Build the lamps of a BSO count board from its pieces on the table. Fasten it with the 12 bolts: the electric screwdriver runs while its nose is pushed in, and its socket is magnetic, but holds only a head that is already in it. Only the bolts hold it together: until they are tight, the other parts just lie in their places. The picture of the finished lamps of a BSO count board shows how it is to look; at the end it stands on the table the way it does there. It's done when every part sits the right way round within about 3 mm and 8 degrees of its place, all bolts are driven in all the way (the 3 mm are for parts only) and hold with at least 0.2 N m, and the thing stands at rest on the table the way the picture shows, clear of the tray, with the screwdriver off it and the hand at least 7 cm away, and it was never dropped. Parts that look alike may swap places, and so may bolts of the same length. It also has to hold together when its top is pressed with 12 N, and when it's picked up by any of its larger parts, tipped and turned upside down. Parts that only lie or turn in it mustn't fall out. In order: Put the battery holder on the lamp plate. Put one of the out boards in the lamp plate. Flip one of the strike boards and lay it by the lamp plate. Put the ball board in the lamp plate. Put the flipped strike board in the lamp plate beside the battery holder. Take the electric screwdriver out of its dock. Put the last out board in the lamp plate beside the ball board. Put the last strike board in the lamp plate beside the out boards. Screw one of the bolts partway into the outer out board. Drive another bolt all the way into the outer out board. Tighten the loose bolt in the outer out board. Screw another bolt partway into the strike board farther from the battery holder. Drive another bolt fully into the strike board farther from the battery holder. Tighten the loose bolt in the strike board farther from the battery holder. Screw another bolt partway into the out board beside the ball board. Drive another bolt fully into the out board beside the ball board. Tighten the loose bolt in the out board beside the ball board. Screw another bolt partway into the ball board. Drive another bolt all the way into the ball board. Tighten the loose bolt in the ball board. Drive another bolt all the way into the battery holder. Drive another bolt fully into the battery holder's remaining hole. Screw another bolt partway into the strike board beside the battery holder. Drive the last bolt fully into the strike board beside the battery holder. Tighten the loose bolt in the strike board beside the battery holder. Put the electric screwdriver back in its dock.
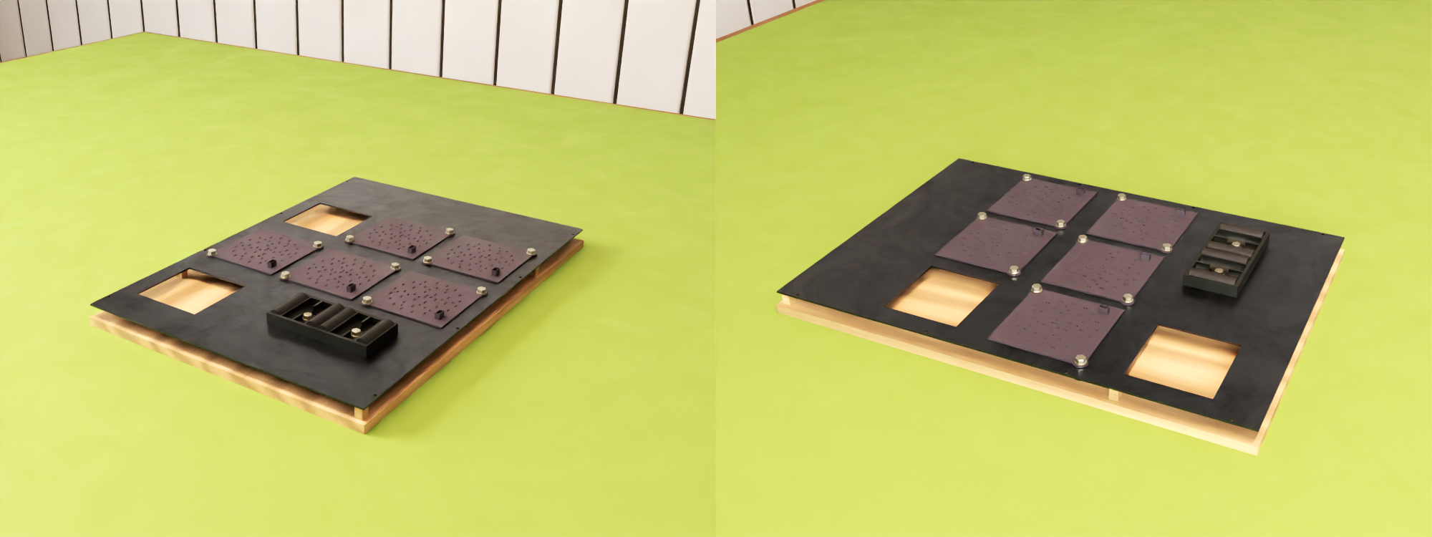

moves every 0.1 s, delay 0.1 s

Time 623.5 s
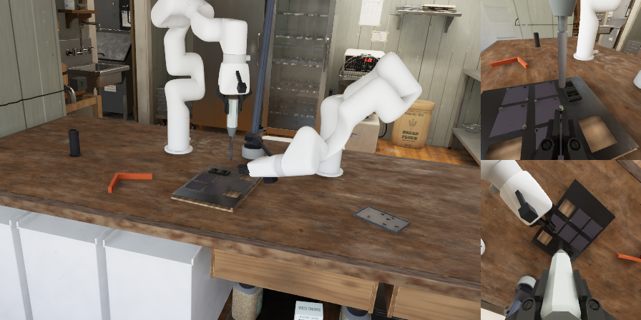C520 R494579589501600500404501471034e435508678 L502632583423531555558499582002e624546575

L486503508
L491501505
L496501502
hold
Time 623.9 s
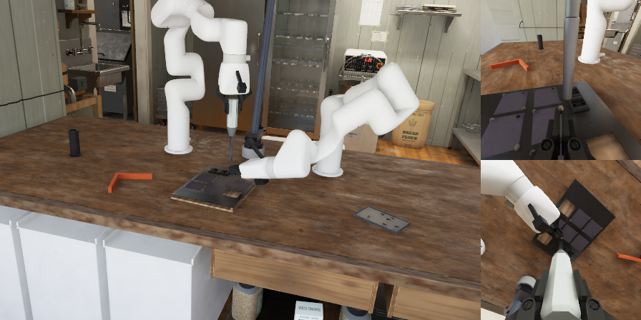C520 R494579589501600500404501471034e435508678 L497633586421530553556500583002e622549572

L500500500
hold
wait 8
R499502497
R498506495
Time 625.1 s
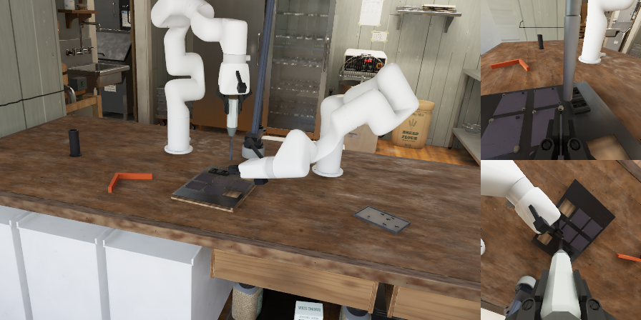C520 R494579589501600500404501471034e435508678 L497634586421531553556500583002e622549572

R497507495
R499505497
R500502499
R500501500
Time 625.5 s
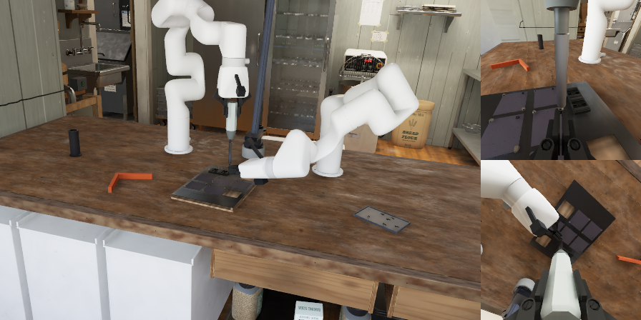C520 R493582587501600500404501471034e436508677 L497634586421531553556500583002e622549572

R500500499
hold
hold
R500499500
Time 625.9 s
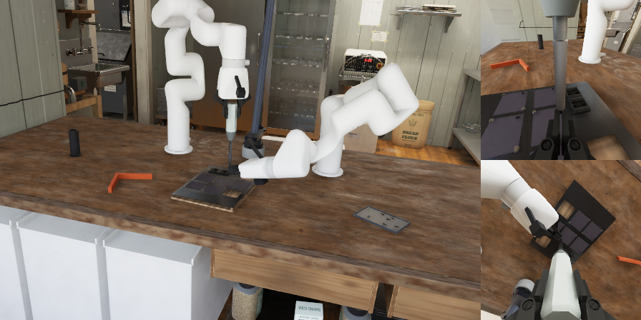C520 R493583587501600500404501471034e436508676 L497634586421531553556500583002e622549572

hold
R500500501
hold
R499499501 L500499500
hold
R498500499
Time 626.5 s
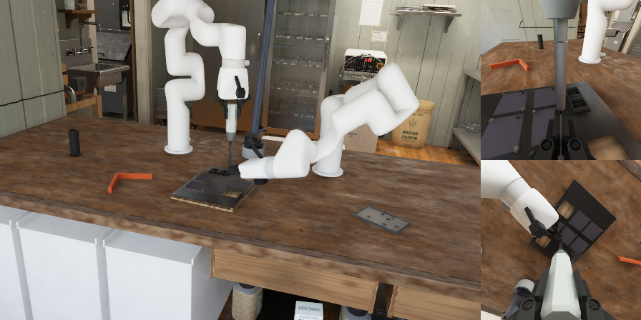C520 R493583588501600500404501471034e435508677 L497633586421531553556500583002e622549572

R499500499
R500500498
R501500499
R502500500
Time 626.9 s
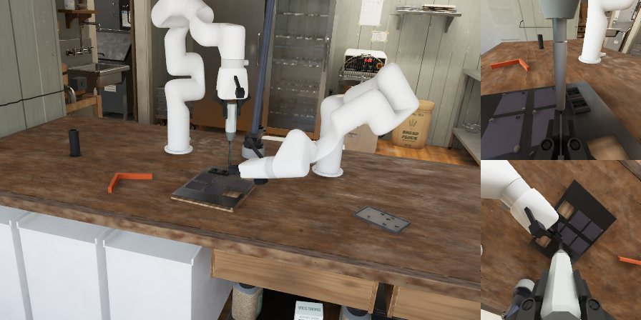C520 R493583587501600501404501471034e436508676 L497634586421531553556500583002e622549572

R501500501 L500499500500500501500
R500500502
hold
hold
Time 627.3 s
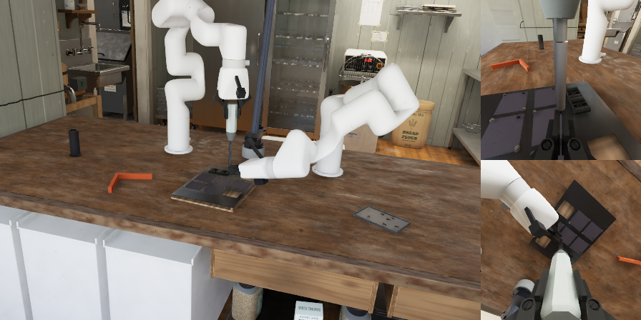C520 R493583587501600500404501471034e435508677 L497634586421530553556500583002e623549572

hold
hold
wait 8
R500500499501503500500
R500500499501507500500
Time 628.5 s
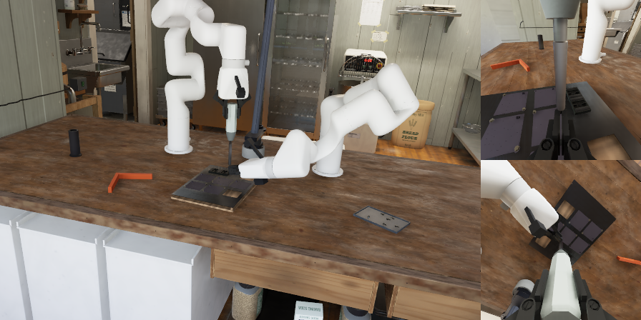C520 R493583587501600500404501473034e436508677 L497634586421530553556500583002e623549572

R500500500500512500500
R501499500500516500500
R501499500500518500500
R501500500500519500500 L500500500
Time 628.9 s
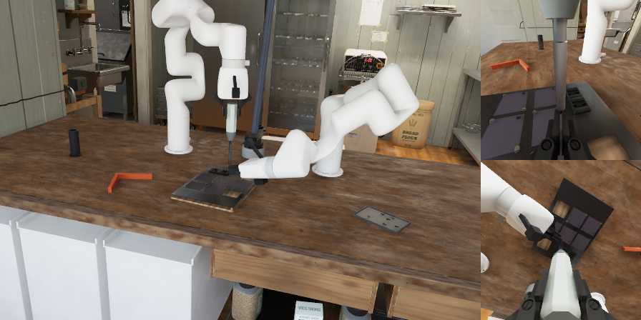C520 R493583587501600500400501495034e436508676 L497633586421530553556500583002e623549572

R501500500500520500500
R500500500500520499500
R500499500500519499500
R501499500500518500500
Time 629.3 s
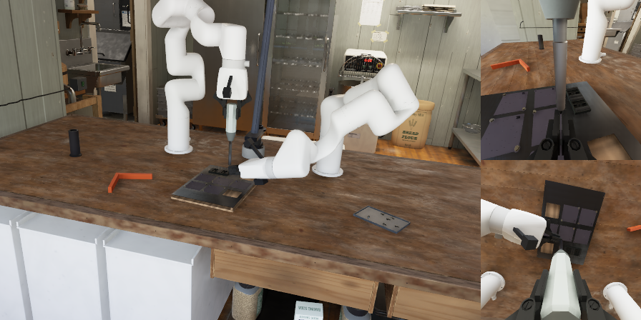C520 R493583587501600500403501524034e436508677 L497634586421530553556500583002e623549572

R501499500500519500500
R500499500500519499500
R500498499500519499500
R501498500500519499500 L500500500
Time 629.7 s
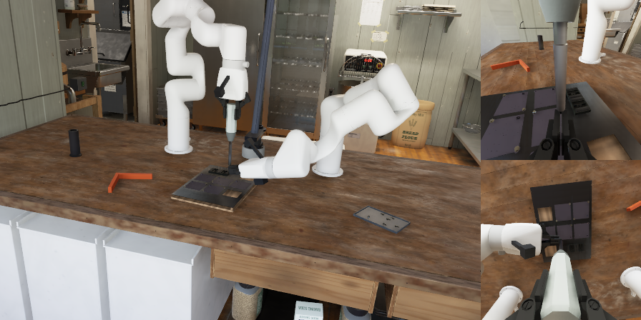C520 R493583587501600500414500551034e436508677 L496633586421530553556500583002e623549572

R501499500500517499500
R501499500500516499500
R501499500500513500500
R500499500500511499500
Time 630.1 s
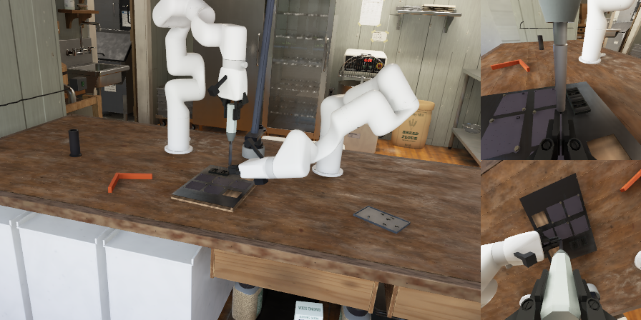C520 R494583587500600500429500570034e437508677 L497633586421530553556500583002e623549572

R500499500500508499500
R500499500500504499500
hold
hold
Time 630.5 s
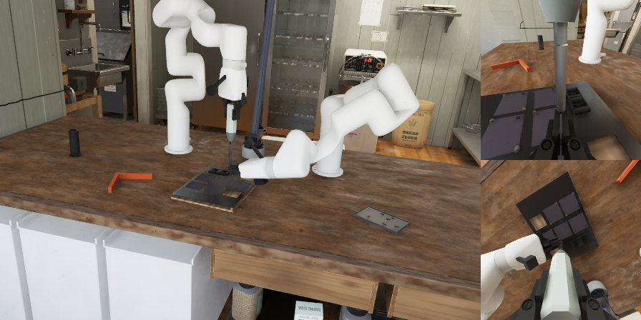C520 R494583587500600500434501575034e437508677 L497633586421530553556500583002e623549572

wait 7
L500500500500500500506
hold
hold
hold
hold
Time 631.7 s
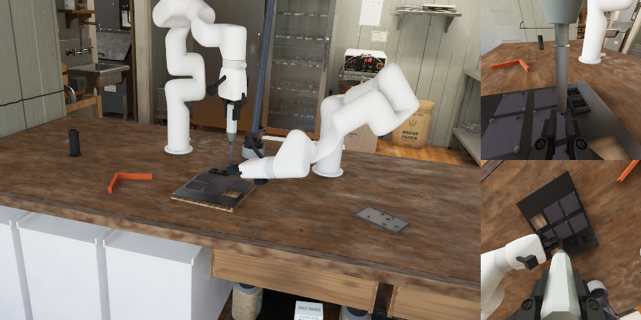C520 R494583587501600500434501575034e437508677 L497633586421530553556500583012e623549572

hold
hold
hold
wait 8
L502501499e498496501
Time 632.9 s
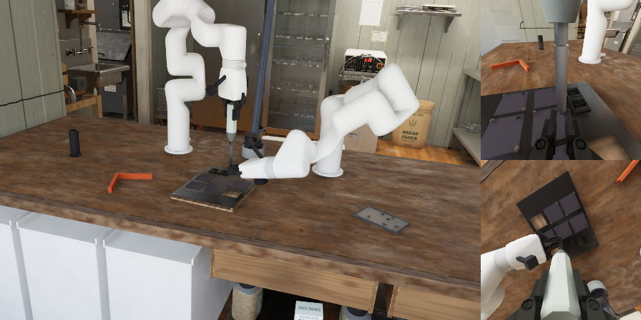C520 R494583587501600500434501575034e437508677 L497633586421530553556500583012e623549572

L510502496500500499500
L515503499498500497500
L514504516496500493500
R501501500 L508503535494501490500
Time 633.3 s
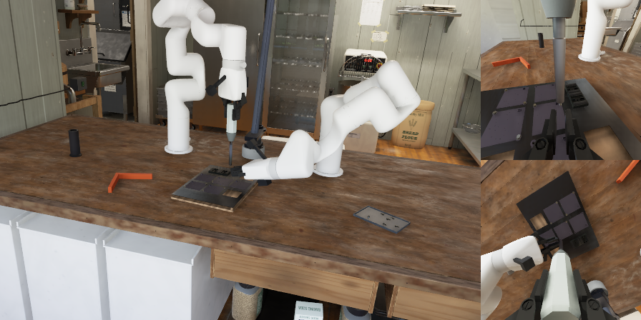C520 R494583587501600500434501575034e437508677 L501635586422534552555500583012e623544576

R503508502 L505504540492500489500
R505514504 L504505538492500490500
R506516504 L503507529495500492500
R505515503 L502508519497500494500
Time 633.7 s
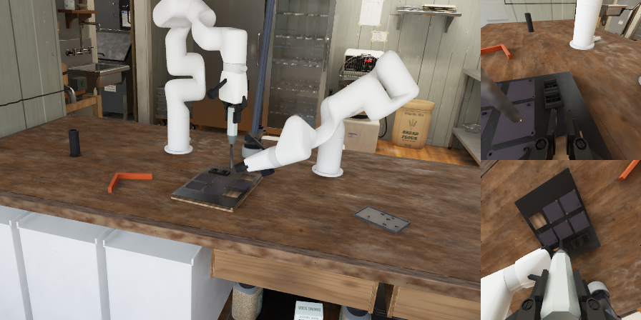C520 R495588588501600500434501575034e437508677 L504637602428551548556500583012e621539578

R503514502 L501507510498500497500
R502511501 L500506505
R501507500
R500504501
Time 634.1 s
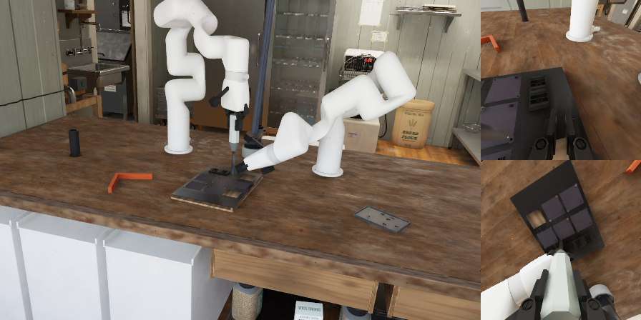C520 R497594589501600500434501575034e438508675 L504640606430554547556500583012e620541576

R499501500
hold
hold
hold
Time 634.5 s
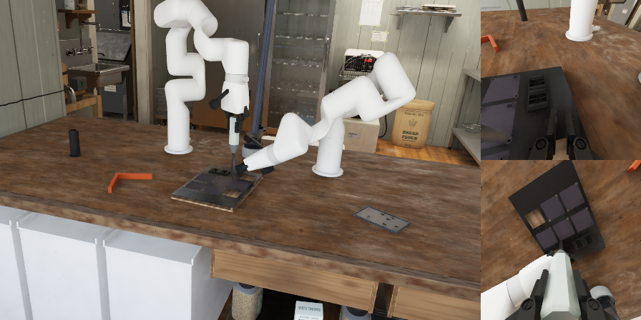C520 R496595589501600500434501575034e438508675 L504640606430554547556500583012e620541576

hold
hold
hold
hold
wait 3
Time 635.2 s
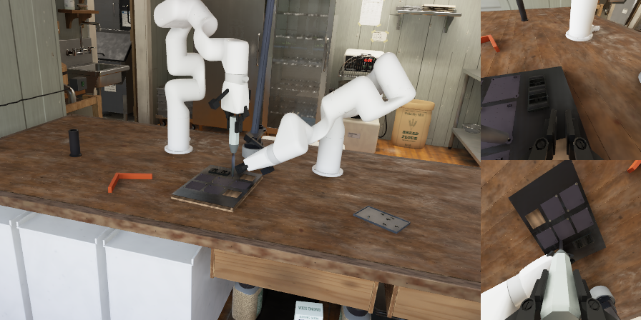C520 R496595589501600500434501575034e438508675 L504640606430554547556500583012e620541576

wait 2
R500500500
R500501500 L500501500
R500502499 L500502500
R500501499
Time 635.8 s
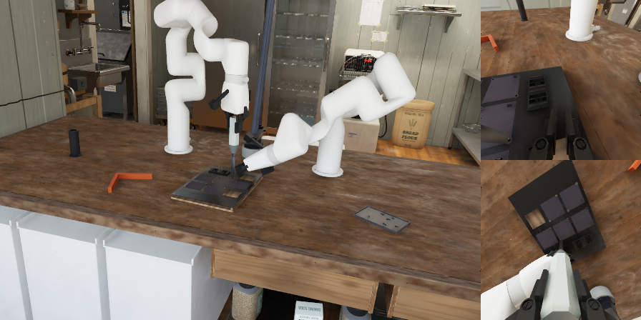C520 R497596589501600500434501575034e438508675 L504640606430554547556500583012e620541576

L499501499
R500500500 L500501499
L500501500
L500502500
